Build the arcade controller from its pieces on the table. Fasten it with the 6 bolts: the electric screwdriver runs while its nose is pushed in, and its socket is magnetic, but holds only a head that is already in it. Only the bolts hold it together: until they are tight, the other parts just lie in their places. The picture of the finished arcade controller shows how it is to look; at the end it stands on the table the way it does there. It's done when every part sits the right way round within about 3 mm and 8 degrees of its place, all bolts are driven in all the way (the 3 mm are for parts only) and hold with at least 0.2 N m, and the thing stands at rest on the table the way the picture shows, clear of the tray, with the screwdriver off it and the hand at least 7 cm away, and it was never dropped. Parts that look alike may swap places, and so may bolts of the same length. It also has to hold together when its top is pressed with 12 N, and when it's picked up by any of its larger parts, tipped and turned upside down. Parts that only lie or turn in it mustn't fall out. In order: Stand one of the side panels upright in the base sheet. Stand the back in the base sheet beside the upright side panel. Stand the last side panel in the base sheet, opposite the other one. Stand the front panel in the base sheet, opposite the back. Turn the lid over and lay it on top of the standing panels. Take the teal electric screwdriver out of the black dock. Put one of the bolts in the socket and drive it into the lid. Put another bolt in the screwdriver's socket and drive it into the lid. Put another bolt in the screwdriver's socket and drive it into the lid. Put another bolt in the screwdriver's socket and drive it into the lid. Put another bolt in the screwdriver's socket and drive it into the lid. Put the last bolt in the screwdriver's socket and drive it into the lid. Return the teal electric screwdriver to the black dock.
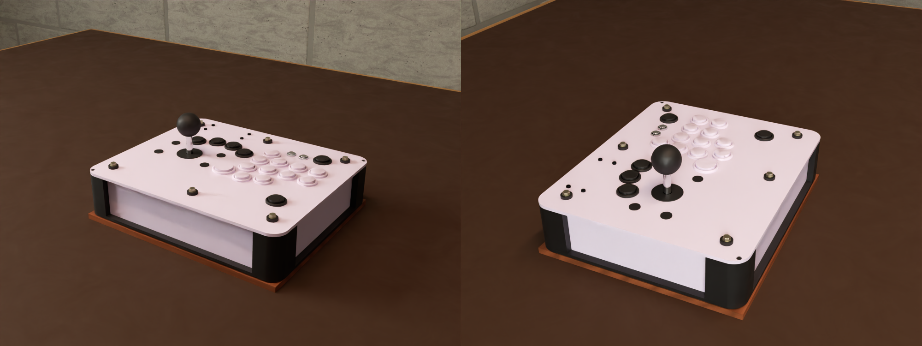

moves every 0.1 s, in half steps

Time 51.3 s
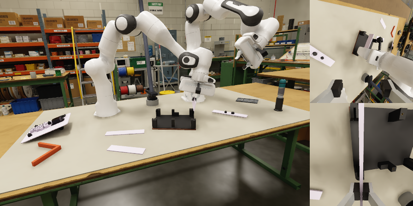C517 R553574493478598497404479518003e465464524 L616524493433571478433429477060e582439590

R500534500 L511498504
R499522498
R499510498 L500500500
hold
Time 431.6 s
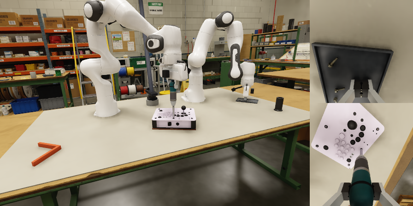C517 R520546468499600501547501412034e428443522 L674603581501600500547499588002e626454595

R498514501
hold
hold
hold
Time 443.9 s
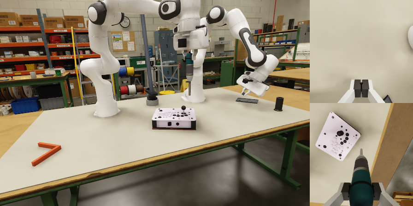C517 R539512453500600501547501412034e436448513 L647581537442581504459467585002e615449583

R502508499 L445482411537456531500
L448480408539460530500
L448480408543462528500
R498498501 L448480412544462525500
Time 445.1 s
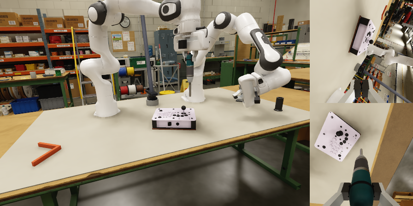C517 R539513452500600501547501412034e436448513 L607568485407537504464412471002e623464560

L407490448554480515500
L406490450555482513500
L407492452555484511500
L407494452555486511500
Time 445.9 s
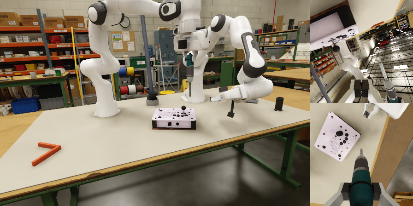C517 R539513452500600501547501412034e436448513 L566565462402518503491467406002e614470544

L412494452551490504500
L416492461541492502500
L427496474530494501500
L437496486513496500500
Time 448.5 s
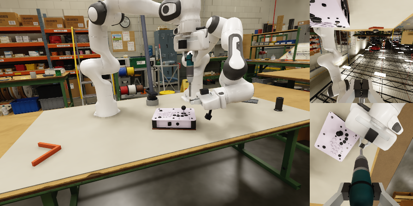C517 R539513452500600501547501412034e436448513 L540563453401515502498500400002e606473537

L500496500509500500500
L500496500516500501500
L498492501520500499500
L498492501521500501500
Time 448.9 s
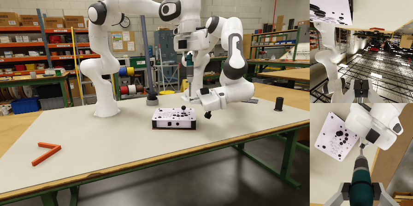C517 R539513452500600501547501412034e436448513 L539562453401515504498512401002e606473537

L498490501521500501500
L500494500518500500500
L500494500512500501500
L500494500507500501500
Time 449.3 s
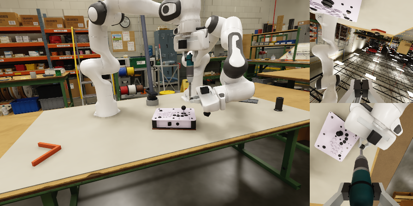C517 R539513452500600501547501412034e436448513 L539560453401514506498524403002e605472537

L500496500504500500500
L500494500
hold
L498496501
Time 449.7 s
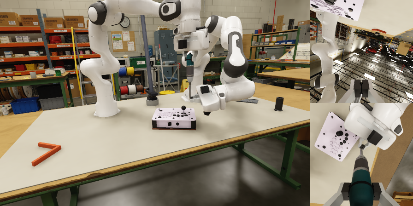C517 R539513452500600501547501412034e436448513 L539559453401514506498526403002e605472538

L497496504
hold
L499498503498500501500
L499498503496500500500
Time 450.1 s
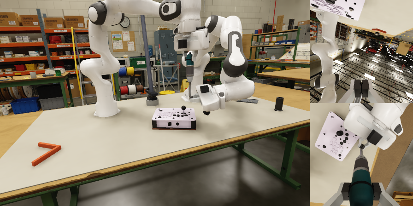C517 R539513452500600501547501412034e436449513 L539559454401514506498526403002e605471538

L500498500489500501500
L499498498483500502500
L499498498480500501500
L499498498479500499500
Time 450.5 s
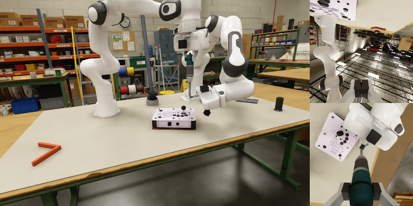C517 R539513452500600502547501412034e436449513 L539559453401514504498515401001e605471538

L500498496482500500500
L500498496485500501500
L500498496487500500500
L501498497491500500500
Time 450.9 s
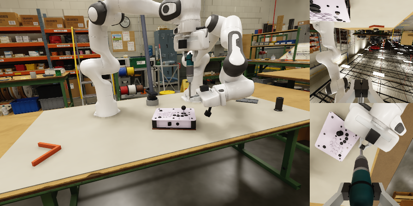C517 R539513452500600501547501412034e436449513 L539559453401515503498502400001e605471539

L502496499
L500492500
L500488500
L500486500
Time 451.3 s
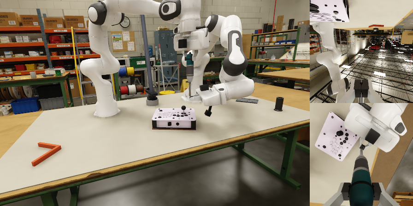C517 R539513452500600501547501412034e436448513 L539558453401515502498501400001e605470539

hold
L499492498
hold
hold
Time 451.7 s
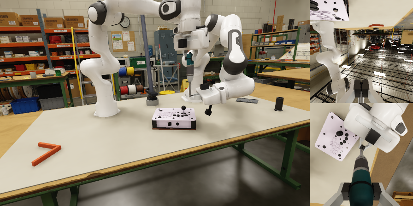C517 R539512452500600501547500412034e436448513 L539557452401515502498501400002e605470540

L500500500
L500506500
L501506502
hold
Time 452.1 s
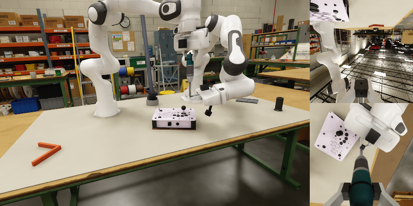C517 R539513452500600501547501412034e436448513 L539558453401514503498501400001e605470539

L500500500
hold
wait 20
L500500500498500501515
hold
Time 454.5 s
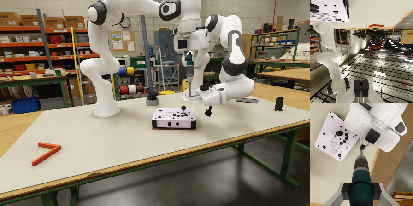C517 R539513452500600501547501412034e436448513 L539558453401514502498500400002e605471539

hold
L500498500
hold
L509500500
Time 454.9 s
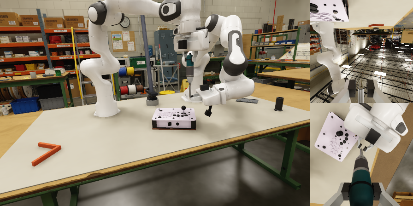C517 R539514452500600501547501412034e436448513 L539558453401514502498500400017e605470539

L521500501
R499500507 L545498505503498496500
R495504518 L562498512504498496503
R492512538 L574506533510496488500
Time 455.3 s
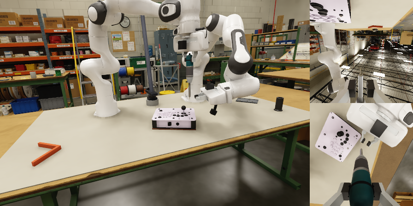C517 R539514454500600501547501412034e435448514 L548557454401516501499502400017e607469541

R486520558 L577518556515494481497
R481528574 L574518568518494478500
R476532583 L572520569519494475500
R472536588 L572520569519494475500
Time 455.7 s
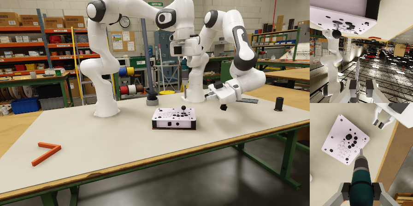C517 R535519466501600501547500412034e430444523 L562561465404528499504512401014e606460551

R471534590 L574522573519492475500
R473534589 L575524575519492475500
R475532588 L572520574519492475497
R476532588 L571520572519492475500
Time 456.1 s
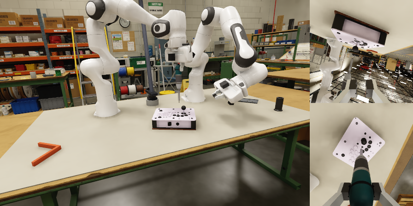C517 R529528488501600501547500412034e425441535 L580566482412547498516525405014e603452560

R477532585 L570520570519492475496
R480530572 L570522570519490475500
R484524557 L573522571516488474500
R489520537 L573520571516488474500
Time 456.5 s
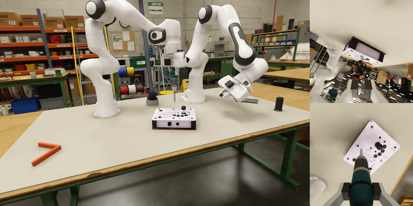C517 R525535503501600501547500412034e421440543 L595570497421562498529534410010e600447568

R493518517 L573518571516488474500
R496516504 L575520570514488475500
R499512503 L577522569514486475500
R503506501 L575524570514484475500
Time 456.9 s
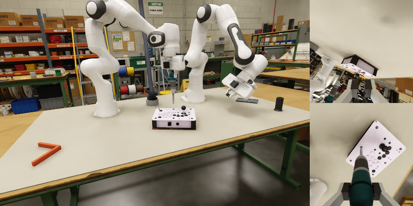C517 R524539506500600501547501412034e421440543 L611574512434575498544536418010e598445574

L574522573514484473500
L574522573514484473500
L573522571512484474500
L573524571513484476500
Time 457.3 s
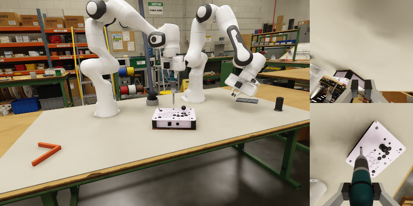C517 R524539506500600501547501412034e421440543 L626579528448586497560534428010e597443579

L576524572510482475500
L577524571510482475500
L577524571509482473500
L576522572507480474500
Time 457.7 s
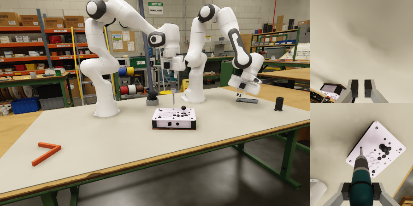C517 R524539506500600501547501412034e421440543 L642584543464593497575527439010e600443582

L574520573507480474500
L574522573505480475500
L576524572505480475500
L575522570505480475500
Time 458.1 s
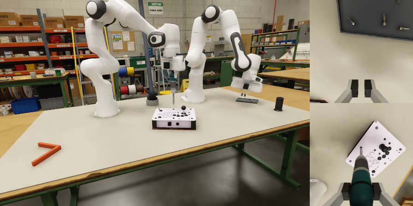C517 R524539506500600501547501412034e421440543 L658588558482598497587515452010e605444584

L571520567506482477500
L560518558505484479500e536514505
L548514548505486482500
L531510531503490487500
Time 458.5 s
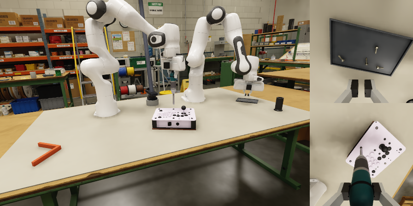C517 R524539506500600501547501412034e421440543 L671592571496600498593503464010e612447584

L520506519502494490500
L510504511
L504502503
hold
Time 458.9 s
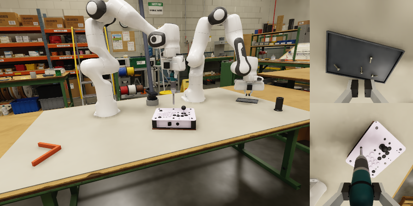C517 R524539506500600501547501412034e421440543 L674593573500600499594499467010e614448584

hold
hold
L500500500
hold
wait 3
